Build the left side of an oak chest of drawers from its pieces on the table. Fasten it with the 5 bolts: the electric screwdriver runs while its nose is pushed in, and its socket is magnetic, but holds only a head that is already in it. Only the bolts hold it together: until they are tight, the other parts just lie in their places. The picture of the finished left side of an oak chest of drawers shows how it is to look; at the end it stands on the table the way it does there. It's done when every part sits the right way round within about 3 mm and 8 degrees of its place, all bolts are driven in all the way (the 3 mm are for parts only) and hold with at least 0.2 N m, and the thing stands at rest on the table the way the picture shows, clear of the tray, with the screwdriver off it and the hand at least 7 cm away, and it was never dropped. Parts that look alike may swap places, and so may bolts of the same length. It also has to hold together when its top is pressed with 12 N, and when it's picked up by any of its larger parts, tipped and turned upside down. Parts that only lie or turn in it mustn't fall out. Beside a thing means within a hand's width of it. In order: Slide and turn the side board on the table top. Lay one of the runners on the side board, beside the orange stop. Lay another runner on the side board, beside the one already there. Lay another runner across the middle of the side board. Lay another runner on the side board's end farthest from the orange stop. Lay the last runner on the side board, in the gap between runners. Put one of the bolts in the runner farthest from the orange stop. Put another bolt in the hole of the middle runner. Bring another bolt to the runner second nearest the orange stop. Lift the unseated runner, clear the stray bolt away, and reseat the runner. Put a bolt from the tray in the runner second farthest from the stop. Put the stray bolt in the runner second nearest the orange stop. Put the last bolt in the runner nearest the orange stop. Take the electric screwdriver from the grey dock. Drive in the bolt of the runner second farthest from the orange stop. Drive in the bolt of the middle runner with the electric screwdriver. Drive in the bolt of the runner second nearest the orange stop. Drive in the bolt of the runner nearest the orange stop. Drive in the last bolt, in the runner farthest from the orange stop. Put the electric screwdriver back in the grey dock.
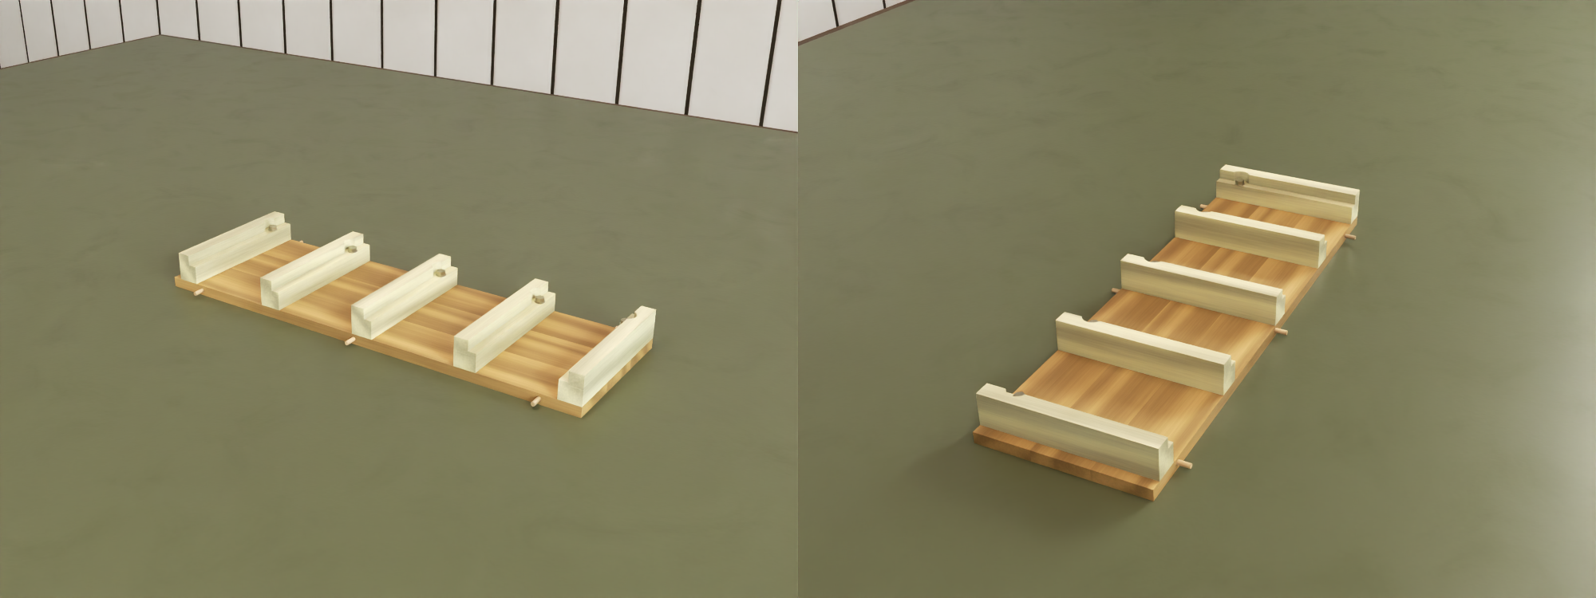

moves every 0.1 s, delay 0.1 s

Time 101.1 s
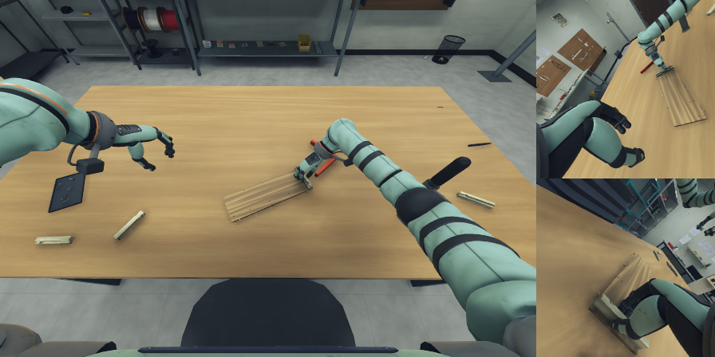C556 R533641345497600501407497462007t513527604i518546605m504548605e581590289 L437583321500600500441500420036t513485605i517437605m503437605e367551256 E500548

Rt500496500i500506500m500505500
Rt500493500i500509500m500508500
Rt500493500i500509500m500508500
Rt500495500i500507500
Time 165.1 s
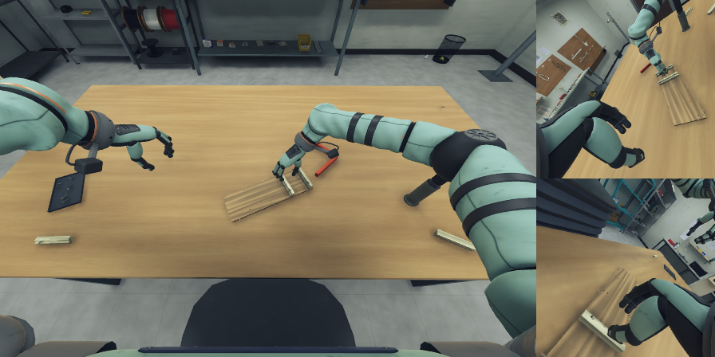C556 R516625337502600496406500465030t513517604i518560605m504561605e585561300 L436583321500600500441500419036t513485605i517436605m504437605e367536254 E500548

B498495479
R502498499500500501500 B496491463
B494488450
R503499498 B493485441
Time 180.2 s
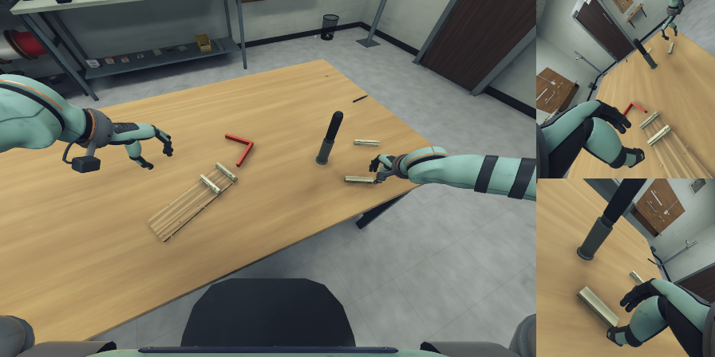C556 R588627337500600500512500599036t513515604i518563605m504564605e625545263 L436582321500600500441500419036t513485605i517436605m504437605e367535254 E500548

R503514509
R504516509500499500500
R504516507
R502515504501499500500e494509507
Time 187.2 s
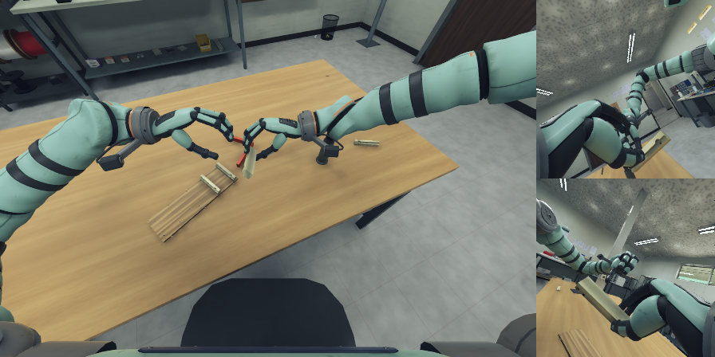C556 R491578321434570471425440527015t512525605i517552605m503553605e585519297 L477565313574565484433568470037t513486605i518436605m504436605e377574268 E500548

L510506497e505503503
L506503497
L503501498500500500500
hold
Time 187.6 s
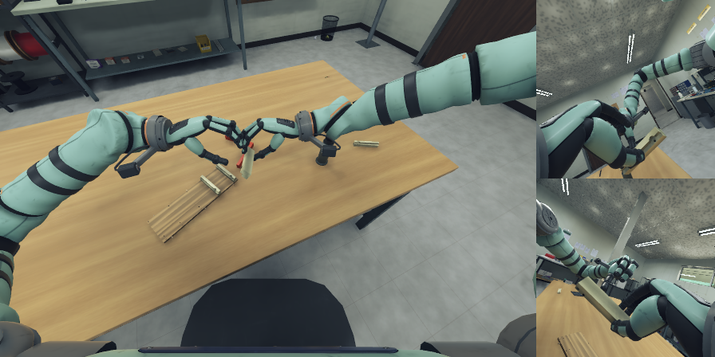C556 R490579321434569470425439526015t512525605i517552605m503553605e584520297 L481569313575565484434569470037t513486605i518436605m504436605e379577270 E500548

hold
L500498499
hold
hold
hold
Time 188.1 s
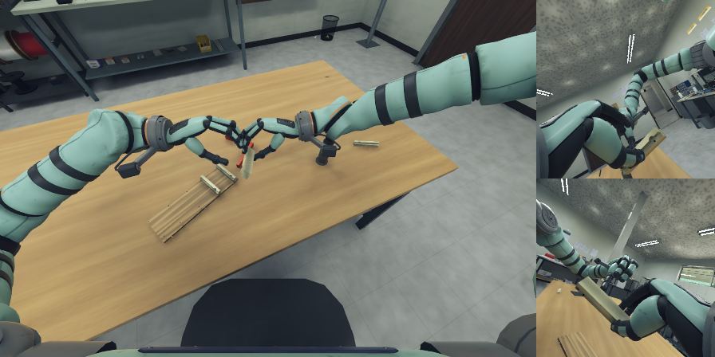C556 R490579321434569470425439526015t512525605i517552605m503553605e584520297 L481569312575565484434569470037t513486605i518436605m504436605e379577270 E500548

hold
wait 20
L501500499
L502502498501501499500
L504504497502502499500
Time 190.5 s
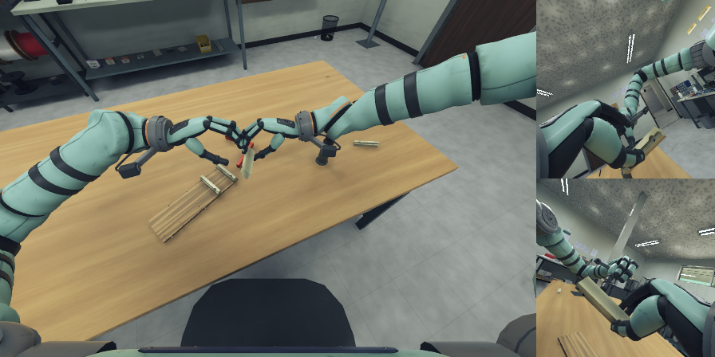C556 R490579321434569470425439526015t512525605i517552605m503553605e584520297 L481569312575564483434569470037t513486605i518436605m504436605e379577270 E500548

L506506497502502499500
L509508497502502499500
L510509497502502500500
L509507497501501500500
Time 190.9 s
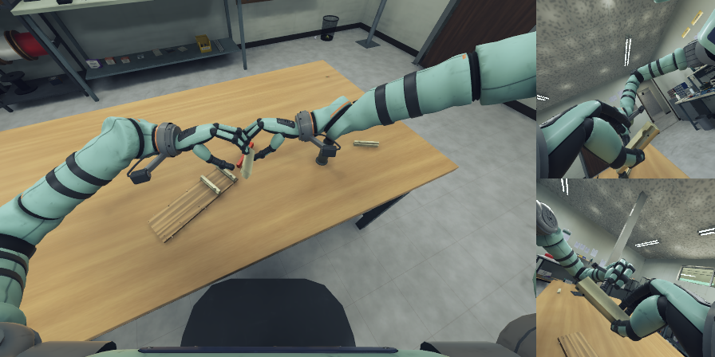C556 R490579321434569470425439526015t512525605i517552605m503553605e584520297 L484573311575564483434571475037t513486605i518436605m504436605e382582270 E500548

L507505497
L506503497
L504501498
L502500499
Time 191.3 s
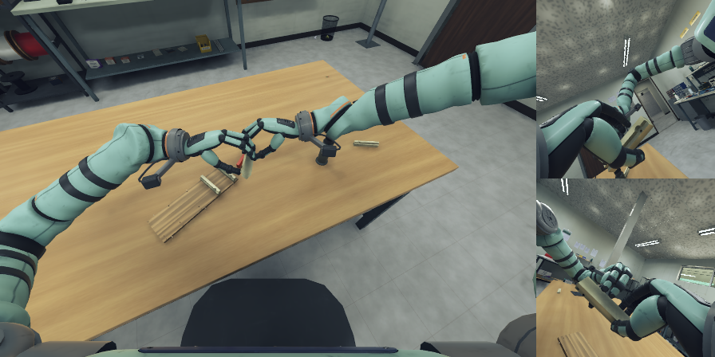C556 R490579321434569470425439526015t512525605i517552605m503553605e584520297 L487575311575564483434571475037t513486605i518436605m504436605e384584271 E500548

hold
hold
Lt500495500i500504500m500504500
Li500505500
Lt500495500i500505500m500504500
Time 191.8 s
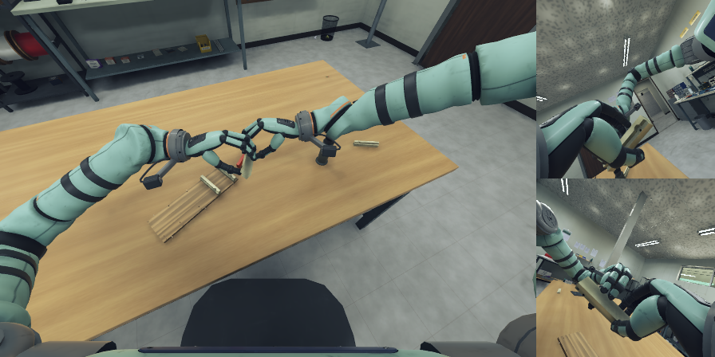C556 R490579321434569470425439526015t512525605i517552605m503553605e584520297 L487576311575564483434571475034t513484605i517437605m504438605e384584271 E500548

Lt500495500i500505500m500504500
Lt500496500i500505500m500504500
Lt500496500i500505500m500504500
Lt500496500i500505500m500504500
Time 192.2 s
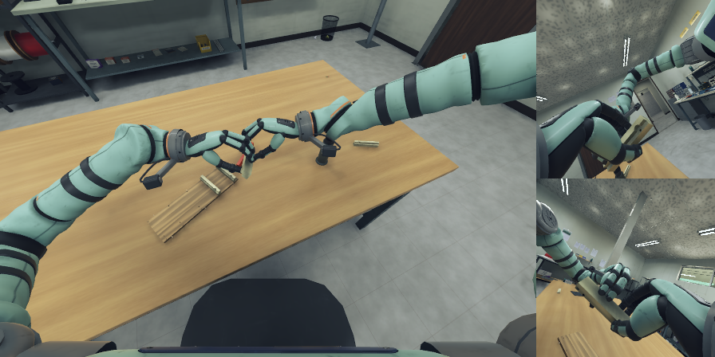C556 R490579321434569470425439526015t512525605i517552605m503553605e584520297 L487576311575564483434571475023t513479605i517444605m504442605e384584271 E500548

Rt502511497 Lt500496500i500505500m500504500
Lt500496500i500505500m500504500
Lt500495500i500505500m500504500
Lt500495500i500506500m500504500
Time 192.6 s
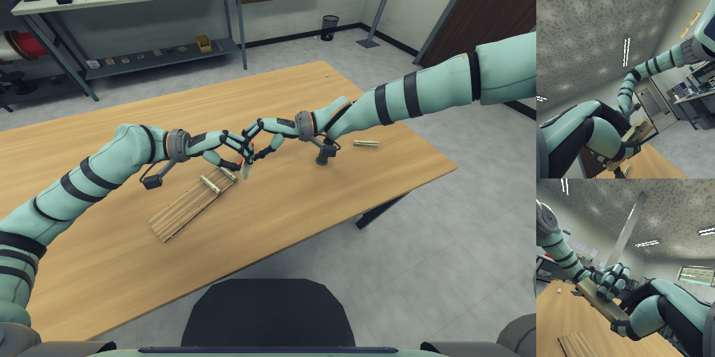C556 R490579321434569470425439526015t513525605i517552605m503553605e584520297 L487576311575564483434571475014t513474605i517449606m504447605e384584271 E500548

Lt500500499i500501500m500504501
Lt500497499i500503499m499500500
Lt501492498i500505498m500501499
Lt501487496i500508497m500501498
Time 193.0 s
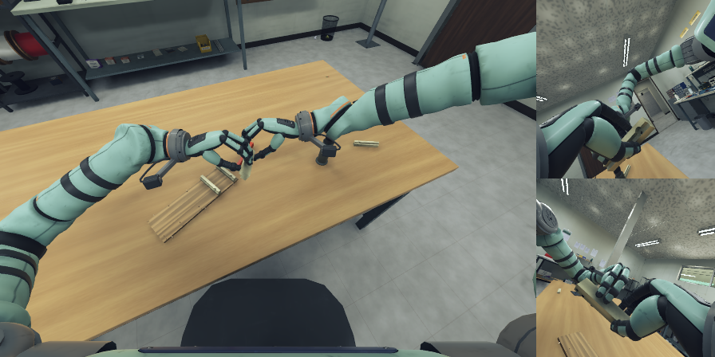C556 R490579321434569470425439526015t513525605i517552605m503553605e584520297 L487576311575564483434571475012t513475605i518450606m503449606e384584271 E500548

Lt501486496m500503498
Li499508497
Lt501488497i499509497
Rt501511497
Rt500507498i500496499m500498500
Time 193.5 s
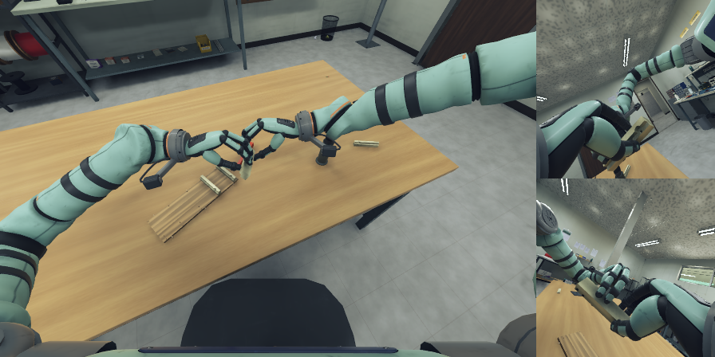C556 R490579321434569470425439526015t513525605i517552605m503553605e584520297 L487576311575564483434571475011t513473605i518450606m503449605e384584271 E500548

Rt500501500i500499500m500499500
Rt500499500i500501500m500501500 Lt501488496
Rt500498500i500502500m500502500
Rt500498500i500502500m500503500
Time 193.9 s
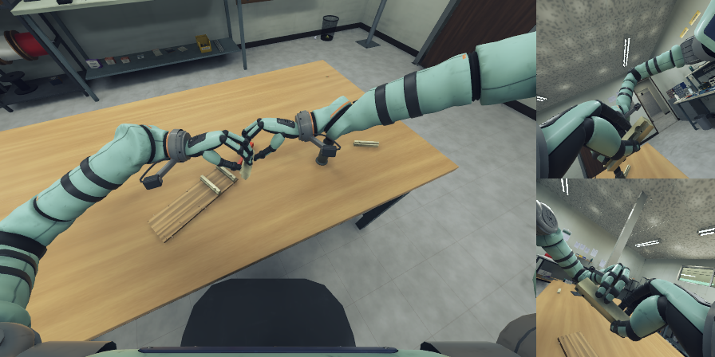C556 R490579321434569470425439526017t512524605i518553606m503553605e584520297 L487576311575564483434571475011t513473605i518450606m503449605e384584271 E500548

Rt500498500i500503500m500503500
Rt500494500i500507500m500507500
Rt500492500i500508500m500508500
hold
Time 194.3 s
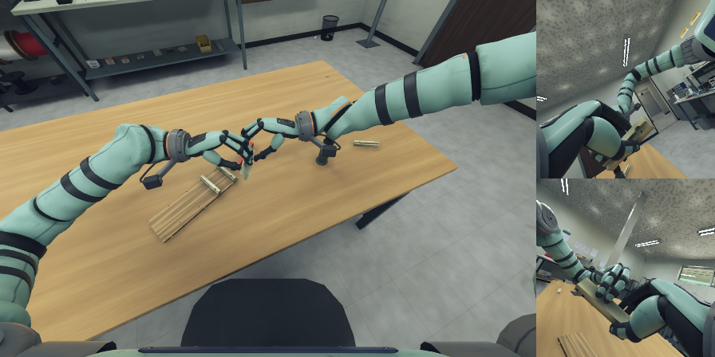C556 R490579321434569470425439526023t512521605i518557606m503557605e584520297 L487576311575564483434571475010t513473605i518450606m503449605e384584271 E500548

hold
hold
hold
R501498499
R502496500 Lm501503499
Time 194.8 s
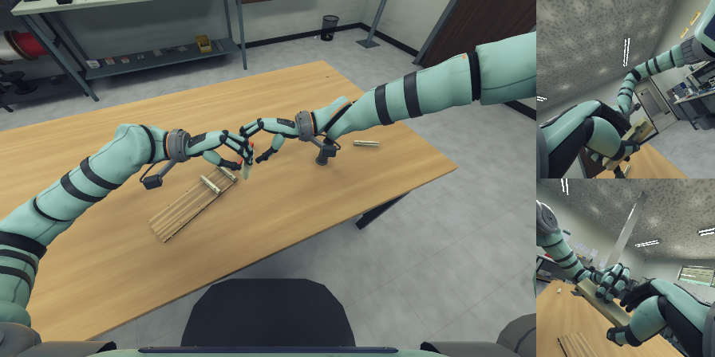C556 R490579321434569470425439526036t512515605i518563606m503564605e584520297 L487576311575564483434571475010t513473605i518450606m503449605e384584271 E500548

R505494501
R510490502
R513487504
R513486505
